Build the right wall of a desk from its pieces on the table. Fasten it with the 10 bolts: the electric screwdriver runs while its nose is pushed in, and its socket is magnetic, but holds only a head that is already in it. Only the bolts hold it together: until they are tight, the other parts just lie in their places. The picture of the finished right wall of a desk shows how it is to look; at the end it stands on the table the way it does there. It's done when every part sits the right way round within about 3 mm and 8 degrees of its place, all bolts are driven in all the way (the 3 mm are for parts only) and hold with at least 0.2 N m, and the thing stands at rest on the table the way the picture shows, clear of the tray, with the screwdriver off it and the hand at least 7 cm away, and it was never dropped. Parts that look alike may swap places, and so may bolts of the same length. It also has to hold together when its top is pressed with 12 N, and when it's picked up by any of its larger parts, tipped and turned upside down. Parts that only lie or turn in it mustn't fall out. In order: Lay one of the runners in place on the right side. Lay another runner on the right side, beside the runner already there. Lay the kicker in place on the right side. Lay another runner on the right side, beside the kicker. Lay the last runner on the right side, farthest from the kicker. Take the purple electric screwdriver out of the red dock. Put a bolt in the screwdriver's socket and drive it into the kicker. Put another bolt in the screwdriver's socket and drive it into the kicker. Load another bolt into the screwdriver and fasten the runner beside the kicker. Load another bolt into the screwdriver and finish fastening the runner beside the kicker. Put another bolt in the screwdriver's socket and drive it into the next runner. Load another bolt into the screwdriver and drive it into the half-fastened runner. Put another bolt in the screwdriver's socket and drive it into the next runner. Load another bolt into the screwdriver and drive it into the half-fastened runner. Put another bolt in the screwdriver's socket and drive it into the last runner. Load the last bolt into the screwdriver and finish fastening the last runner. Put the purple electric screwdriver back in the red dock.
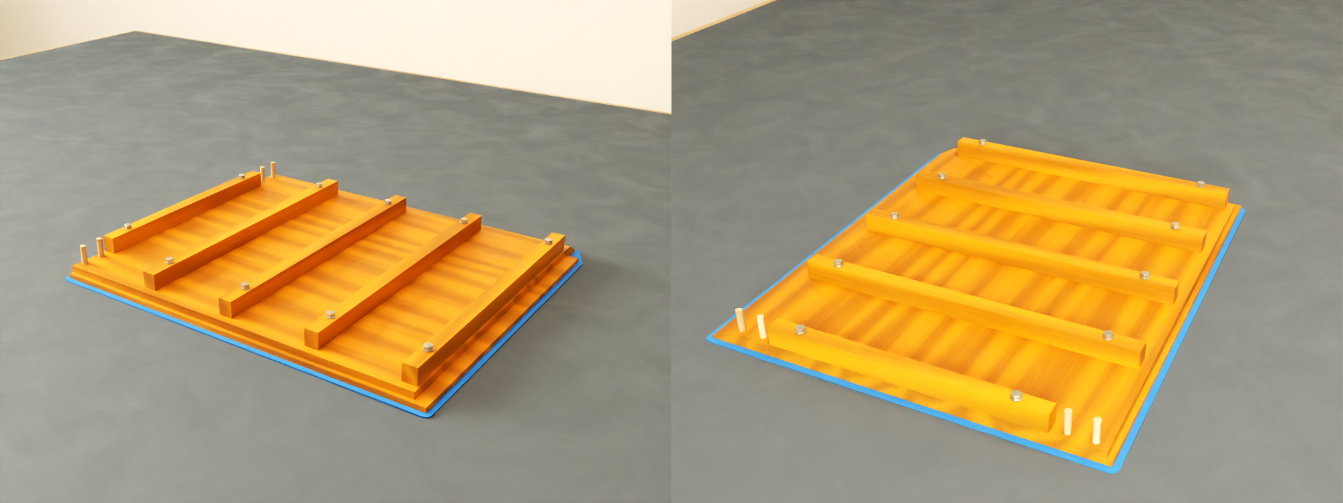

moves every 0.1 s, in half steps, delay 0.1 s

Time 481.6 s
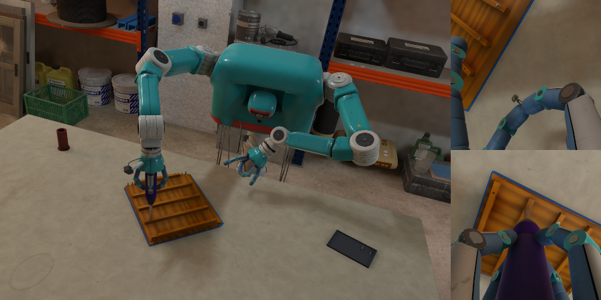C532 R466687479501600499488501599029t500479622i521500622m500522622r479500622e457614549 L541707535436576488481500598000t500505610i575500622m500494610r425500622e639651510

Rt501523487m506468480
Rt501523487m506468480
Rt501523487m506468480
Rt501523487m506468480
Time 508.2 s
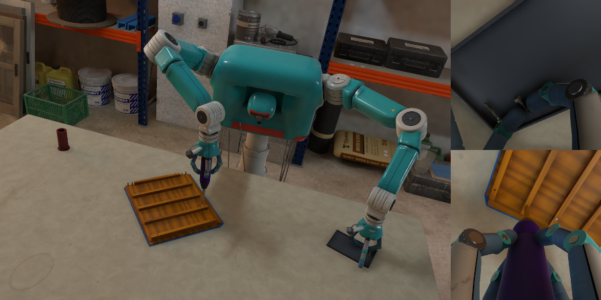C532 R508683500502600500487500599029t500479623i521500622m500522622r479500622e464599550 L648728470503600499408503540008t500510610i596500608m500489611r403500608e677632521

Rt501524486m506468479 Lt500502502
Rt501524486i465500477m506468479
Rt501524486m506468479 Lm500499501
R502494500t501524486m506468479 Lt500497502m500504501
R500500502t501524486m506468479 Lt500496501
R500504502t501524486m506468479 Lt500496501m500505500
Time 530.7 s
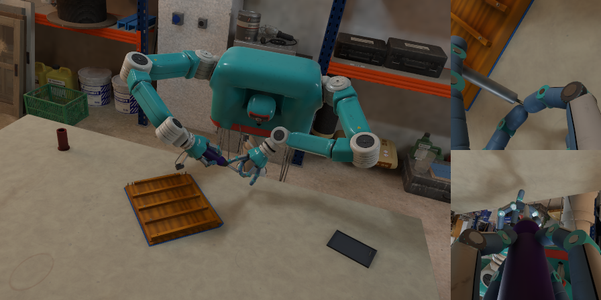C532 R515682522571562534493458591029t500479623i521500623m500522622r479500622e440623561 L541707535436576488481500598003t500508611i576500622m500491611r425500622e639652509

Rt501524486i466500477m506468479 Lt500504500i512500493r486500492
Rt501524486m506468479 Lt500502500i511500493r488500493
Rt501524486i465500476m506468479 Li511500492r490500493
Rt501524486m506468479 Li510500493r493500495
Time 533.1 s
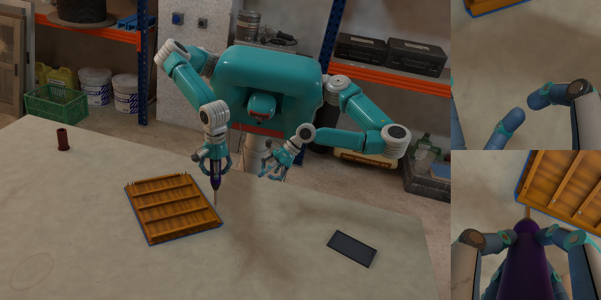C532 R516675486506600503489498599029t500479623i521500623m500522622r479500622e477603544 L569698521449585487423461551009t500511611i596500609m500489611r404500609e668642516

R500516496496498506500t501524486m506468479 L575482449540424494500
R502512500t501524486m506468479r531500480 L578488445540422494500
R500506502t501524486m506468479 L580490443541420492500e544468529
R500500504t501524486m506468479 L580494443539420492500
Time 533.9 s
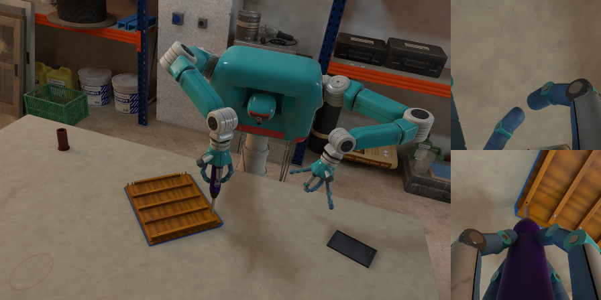C532 R517679484502600500487500599029t500479623i521500623m500522622r479500622e478605543 L604695497472596491436474428009t500511611i596500609m500489611r404500609e686632528

Rt501524486m506468479 L575504447519416491500e511486511
Rt501524486m506468479 L580506445517414491500
Rt501524486m506468479 L578510445515416491500
Rt501524486m506468479 L575516449515418491500
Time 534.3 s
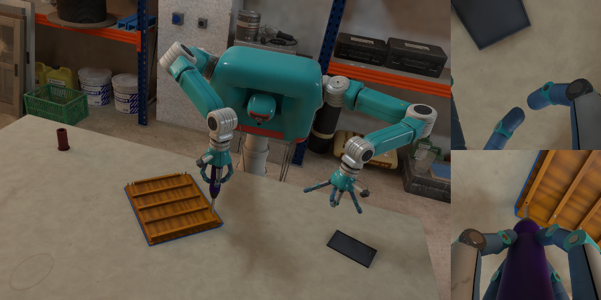C532 R516679484502600500487500599029t500479623i521500623m500522622r479500622e478605543 L621697485484598490492489401009t500511611i596500609m500489611r404500609e688631530

Rt501524486m506468479 L569520450513424491500
Rt501524486m506468479 L565522454511430491500
Rt501524486m506468479 L559528460508434493500
Rt501524486m506468479 L556534461504436492500
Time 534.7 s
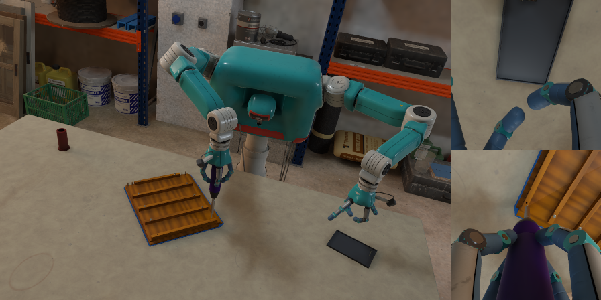C532 R516679484502600500487500599029t500479623i521500623m500522622r479500622e478605543 L636702474495600495546497411009t500511611i596500609m500489611r404500609e686633529

Rt501524486m506468479 L559542460503434490500
Rt501524486m506468479 L558546462501436490500
Rt501524486m506468479 L546548471498450492500
Rt501524486m506468479 L529548480498466494500
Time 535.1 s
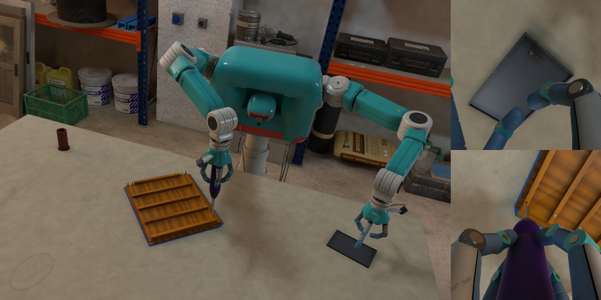C532 R516679484502600500487500599029t500479623i521500623m500522622r479500622e478605543 L649712465504600496581495442009t500511611i596500609m500489611r404500609e683639526

Rt501524486m506468479 L514536493498482496500
Rt501524486m506468479 L504522498
Rt501524486m506468479
Rt501524486m506468479 L500500502
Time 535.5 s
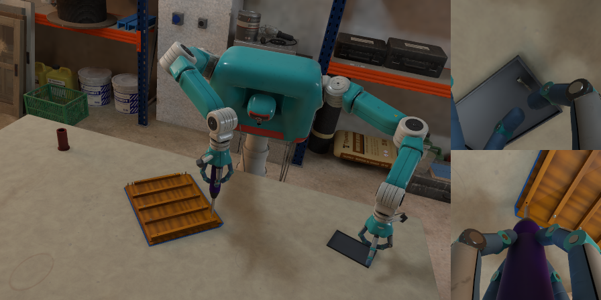C532 R516679484502600500487500599029t500479623i521500623m500522622r479500622e478605543 L651720463507600496587493452009t500511611i596500609m500489611r404500609e681642525

Rt501524486m506468479
Rt501524486m506468479
Rt501524486m506468479
Rt501524486m506468479
Rt501524486m506468479
Rt501524486m506468479
Rt501524486m506468479
Rt501524486m506468479
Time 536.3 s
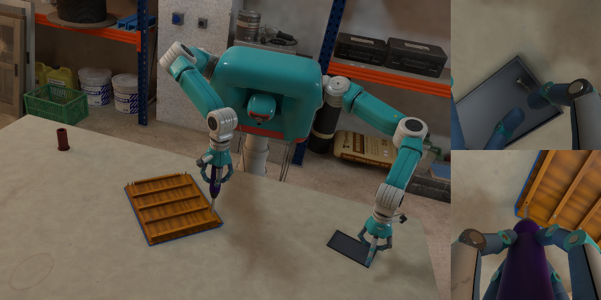C532 R516679484502600500487500599029t500479623i521500623m500522622r479500622e478605543 L651720463507600496587492452009t500511611i596500609m500489611r404500609e682642525

Rt501524486m506468479
Rt501524486m506468479
Rt501524486m506468479
Rt501524486m506468479
Rt501524486m506468479
Rt501524486m506468479
Rt501524486m506468479
Rt501524486m506468479
Rt501524486m506468479
Rt501524486m506468479
Rt501524486m506468479
Rt501524486m506468479
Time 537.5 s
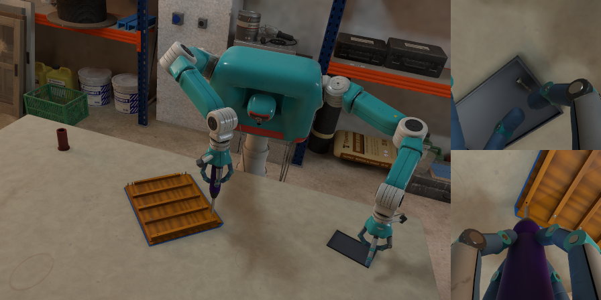C532 R516679484502600500487500599029t500479623i521500623m500522622r479500622e478605543 L651720463507600496587492452009t500511611i596500609m500489611r404500609e682642525

Rt501524486m506468479
Rt501524486m506468479
Rt501524486m506468479
Rt501524486m506468479
R500498500t501524486m506468479 L502500502500502500500
R500504498t501524486m506468479 L502506500e496498496
R500506498t501524486m506468479 L500518500500504498500
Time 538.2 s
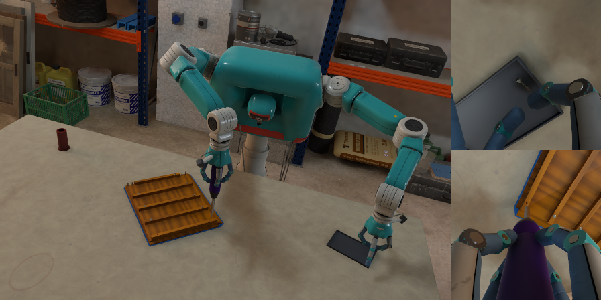C532 R516680484502600500487500599029t500479623i521500623m500522622r479500622e478606543 L652720463507600496587492451009t500511611i596500609m500489611r404500609e681642525

R500504500t501524486m506468479 L500526500498506498500
R500500502t501524486m506468479 L500526502498506498500
R502500502t501524486m506468479 L500520502
R502500502t501524486m506468479 L500514500
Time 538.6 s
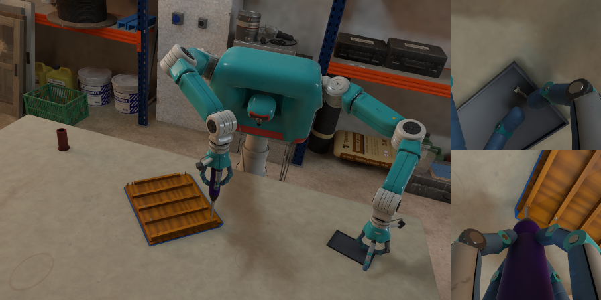C532 R516681484502600500487500599029t500479623i521500623m500522622r479500622e478607542 L651726463508600495585491448009t500511611i596500609m500489611r404500609e680645524

R500500502t501524486m506468479 L500510500
Rt501524486m506468479 L500506502
R502496502t501524486m506468479 L500504502
R502498502t501524486m506468479
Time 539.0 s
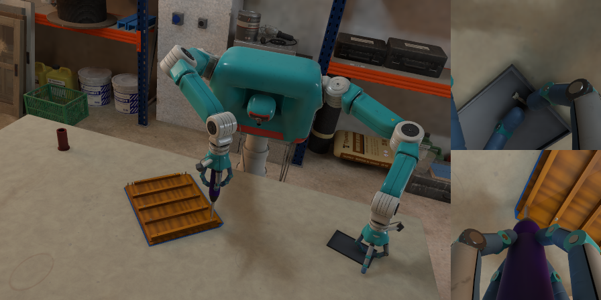C532 R516682484502600500487500599029t500479623i521500623m500522622r479500622e478607542 L651728463508600495585491448008t500511610i596500609m500489611r404500609e679646523

Rt501524486m506468479
Rt501524486m506468479 Lt500501502
Rt501524486m506468479
Rt501524486m506468479
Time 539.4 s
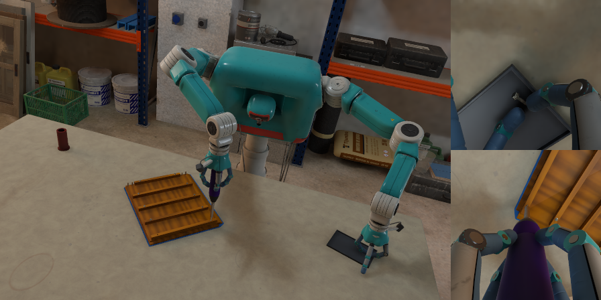C532 R516683484502600500487500599029t500479623i521500623m500522622r479500622e478608542 L651728463508600495585491448007t500510610i596500609m500489611r404500609e679646523

Rt501524486m506468479 Lt500502503
Rt501524486m506468479
Rt501524486m506468479 L502502504500502500500t500503503m500499501
Rt501524486m506468479
R500496500t501524486m506468479 Lt500497502m500504501
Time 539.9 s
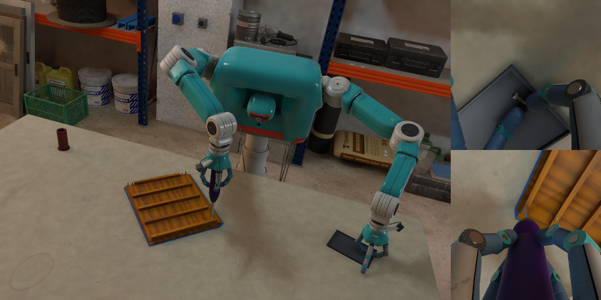C532 R516683484502600500487500599029t500479623i521500623m500522622r479500622e478608542 L651728463508600495584490447007t500510610i596500609m500489611r404500609e679646524

R502500500t501524486m506468479 Lt500496501m500505500
R502502502t501524486m506468479 Lt500496501m500505500
R502504502t501524486m506468479 L502502502t500496500m500505500
R500504500t501524486m506468479 L500500502t500499500m500501500
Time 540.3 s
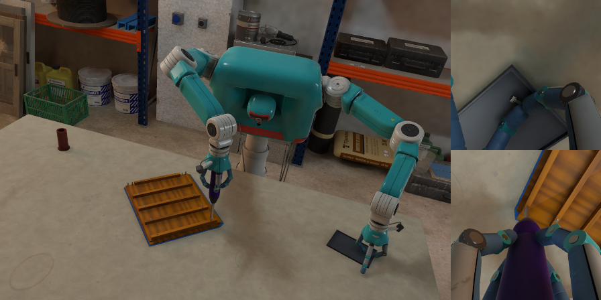C532 R516684484502600500487500599029t500479623i521500623m500522622r479500622e478608542 L652728463508600495584490447000t500505611i596500609m500494611r404500609e679646524

R500506500t501524486m506468479 L496500504502498502500t500498498i498500501m500504497r502500501
R500504502t501524486m506468479 L494500508504500504500t500497497i496500503m500505496r504500503
R500504504t501524486m506468479 L487498509505500508500i495500504m500504496r505500504
R500506502t501524486m506468479 L485498509505500510500i497500503m500505496r505500504
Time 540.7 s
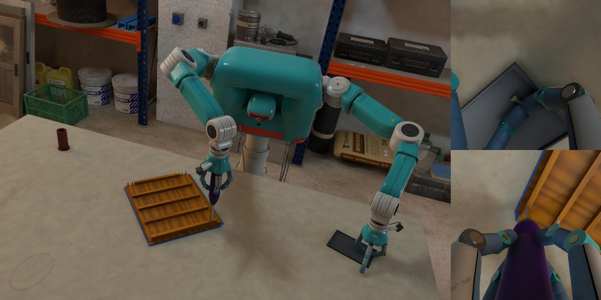C532 R516686484502600500487500599029t500479623i521500622m500522622r479500622e478609542 L650728464505600497585494447000t500505611i590500614m500494611r407500611e679646524

R500508502t501524486m506468479 L487498509505500508500t500496497i498500502m500506495r505500504
Rt501524486i466500477m506468480 L492496507504500506500t500497498m500505497r503500502
R498506504t501524486m506468480 Lt500499499i499500500m500501499r499500499
Rt501524486m506468480 Lt500501500i501500499m500499500r497500498
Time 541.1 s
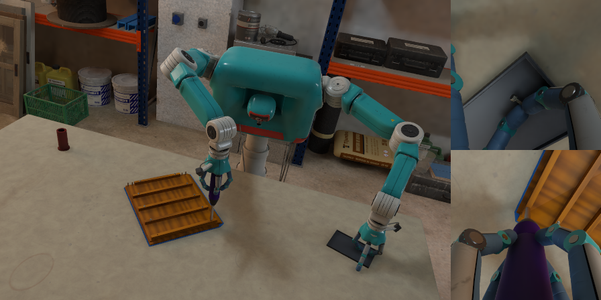C532 R516686483502600500487501599029t500479623i521500622m500522622r479500622e478609542 L648728465500600500585500447000t500505611i588500616m500494611r411500614e679647524

Rt501524486m506468480 Lt500503500m500497500
Rt501524486m506468480 Lt500504500m500496500
Rt501524486m506468480 Lt500504500
Rt501524486m506468480
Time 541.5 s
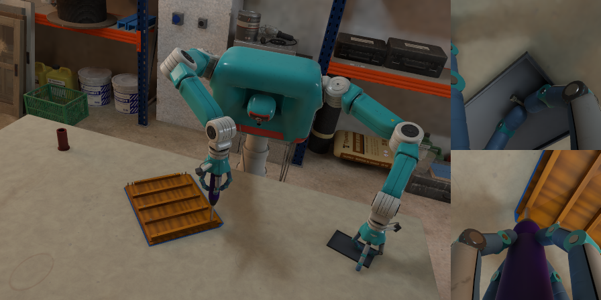C532 R516686483502600500487501599029t500479623i521500622m500522622r479500622e478610542 L648728465500600500585500447005t500509610i587500616m500491610r408500612e679647524

Rt501524486m506468480
Rt501524486m506468480 Li503500498
Rt501524486m506468480 L500500500
Rt501524486m506468480 L500502500t500496501i509500492m500504501r496500496
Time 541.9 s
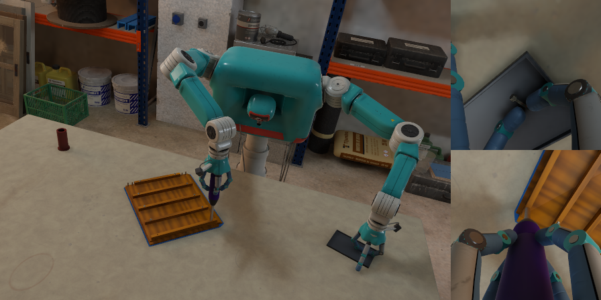C532 R516686483502600500487501599029t500479623i521500622m500522622r479500622e478610542 L648728465500600500585500447007t500510610i589500615m500490610r408500612e679647524

R500506504t501524486m506468480 L500502502i507500494
Rt501524486m506468480 Lt500496501m500504501
Rt501524486m506468480 Lt500496501m500504501
Rt501524486m506468480 Lt500500499m500501499
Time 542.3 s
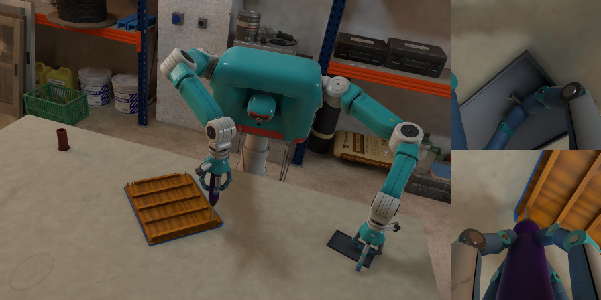C532 R516686484502600500487501599029t500479623i521500622m500522622r479500622e478610542 L648728465500600500585500447000t500505611i594500611m500494611r404500608e679647524

Rt501524486m506468480 L502502502t500498497i500500499m500505496r501500502
Rt501524486m506468480 Li498500502r503500503
R502504502t501524486m506468480 Li497500502r505500504
Rt501524486m506468480 Lt500497498i498500502m500505497r505500504
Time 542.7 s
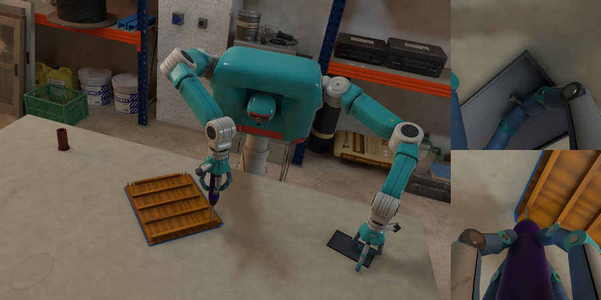C532 R516687484502600500487501599029t500479623i521500622m500522622r479500622e478610542 L648728465500600500585500447000t500506610i591500613m500494610r406500611e679647524

Rt501524486m506468480 Lt500496498i497500502m500506496r505500504
R500504502t501524486m506468480 Li495500504r505500504
R500506502t501524486m506468480 Lr506500504
Rt501524486m506468480 Li494500504
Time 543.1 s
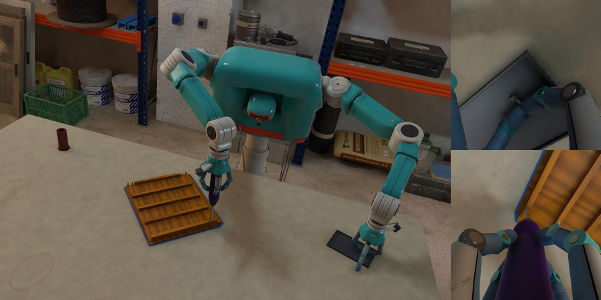C532 R516687483502600500487501599029t500479623i521500622m500522622r479500622e478610542 L648728465500600500585500447000t500505610i590500614m500494610r411500614e679647524

Rt501524486m506468480 Li495500503m500507496r506500504
R500506502t501524486m506468480
Rt501524486m506468480 Li494500504
Rt501524486m506468480 Lt500496497r506500504
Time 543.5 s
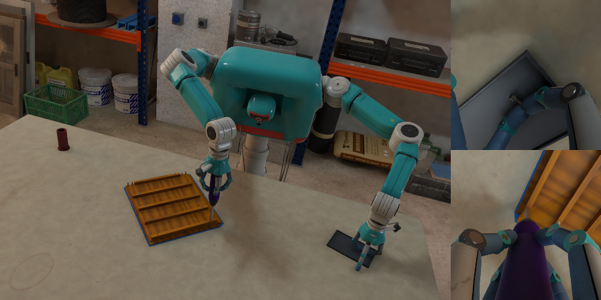C532 R516687483502600500487501599029t500479623i521500622m500522622r479500622e478610541 L648728465500600500585500447000t500506610i588500615m500494611r412500615e679647524

R500506502t501524486m506468480
Rt501524486m506468480
Rt501524486m506468480
Rt501524486m506468480
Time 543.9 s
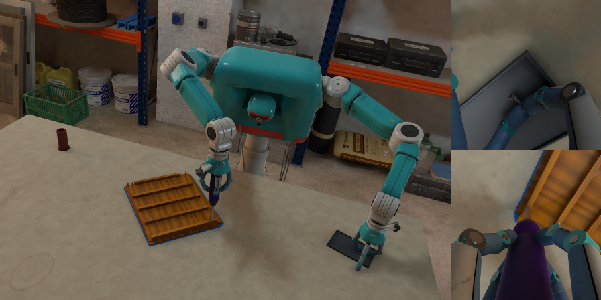C532 R516687483502600500487501599029t500479623i521500622m500522622r479500622e478610541 L648728465500600500585500447000t500506610i588500615m500494611r412500615e679647524

Rt501524486m506468480
Rt501524486m506468480
Rt501524486m506468480
Rt501524486m506468480
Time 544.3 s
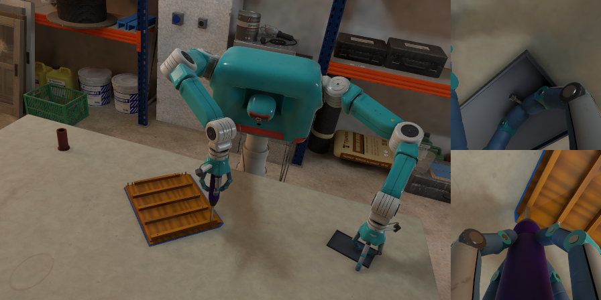C532 R516687483502600500487501599029t500479623i521500622m500522622r479500622e478610541 L648728465500600500585500447000t500506611i588500615m500494611r412500615e679647524

Rt501524486m506468480
Rt501524486m506468480
Rt501524486m506468480
Rt501524485m506468480
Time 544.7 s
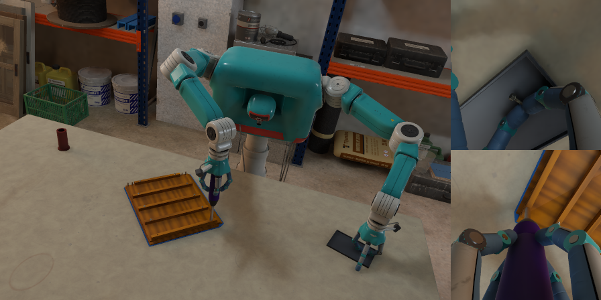C532 R516687483502600500487501599029t500479623i521500622m500522622r479500622e478610541 L648728465500600500585500447000t500506611i588500615m500494611r412500615e679647524

Rt501524485m506468480
Rt501524486m506468480
Rt501524486m506468480
Rt501524486m506468480
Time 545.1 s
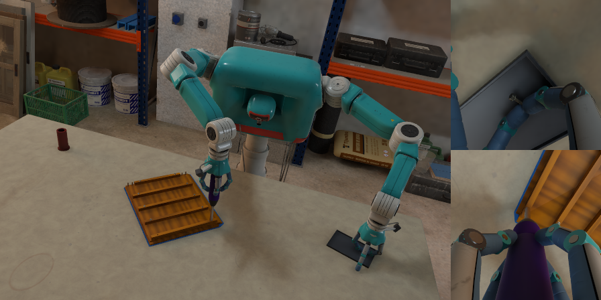C532 R516687484502600500487500599029t500479622i521500622m500522622r479500622e478610541 L648728465500600500585500447000t500506611i588500615m500494611r412500615e679647524

Rt501524486m506468480
Rt501524486m506468480 L502498502
Rt501524486m506468480 L502492502m500507495
Rt501524486m506468480 L500480502i494500504
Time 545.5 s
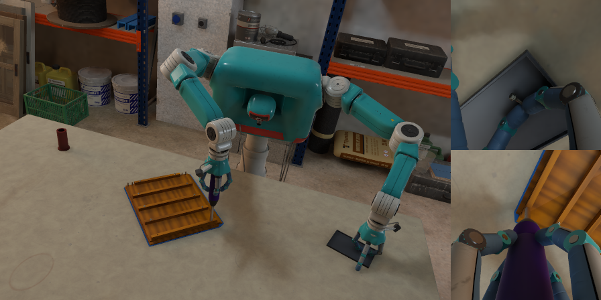C532 R516687483502600500487500599029t500479622i521500622m500522622r479500622e478610541 L648728465500600500585500447000t500506610i586500617m500495611r414500616e680646524

Rt501524486m506468480 L496462502500504500500r506500503
Rt501524486m506468480 L482450499500514502500r506500503
Rt501524486m506468480 L460444498500532506500r506500503
Rt501524486m506468480 L440444496497550510500r505500503
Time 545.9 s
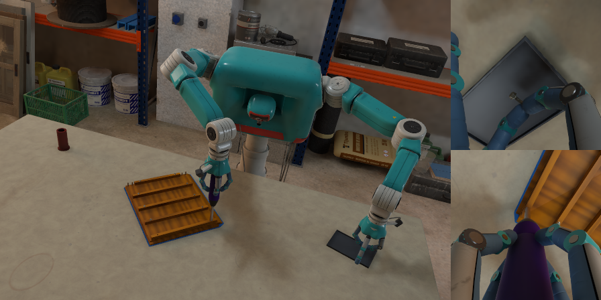C532 R516687483502600500487500599029t500479622i521500622m500522622r479500622e478610541 L643719465498600500578501438000t500506610i582500619m500495611r421500620e680642524

R500504502t501524486m506468480 L426442493495560512500
Rt501524486m506468480 L422446497493562510500
Rt501524486m506468480 L426456503492560507500r501500500
Rt501524486m506468480 L427462508487560509500
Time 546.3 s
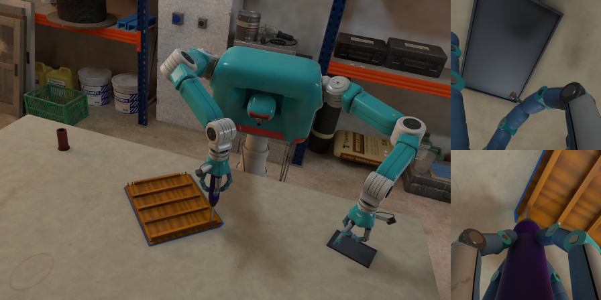C532 R516687483502600500487500599029t500479622i521500622m500522622r479500622e478610541 L627708464490599498542502409000t500506610i582500619m500495611r424500622e676640520

R500504502t501524486m506468480 L429466516485564509500
Rt501524486m506468480 L426468523483570509500
Rt501524486m506468480 L422470531481578509500
R500504504t501524486m506468480 L417472539481582509500
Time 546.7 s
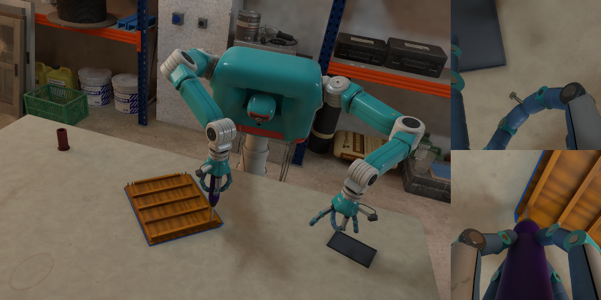C532 R516688483502600500487500599029t500479622i521500622m500522622r479500622e478610541 L611702468481598493491491401000t500506610i582500619m500495611r425500622e674639519

Rt501524486m506468480 L415476545479586511500
Rt501524486m506468480 L417480547477586511500e486500493
Rt501524486i466500478m506468480 L419482551475586510500
R498504500t501524486m506468481 L418484555473584510500
